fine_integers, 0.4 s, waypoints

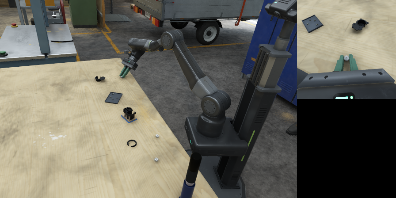R 576 -455 779, 51 49 -71, 68 -73 -1, 17. Base. Camera 513 942 1488, -8 -84 -54, -100 5 6
57632,-45521,77907,-24822,-9699,-10193,1651,0,0,0

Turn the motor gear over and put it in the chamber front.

57701,-45454,77448,-24829,-9766,-10302,14,1,0,0
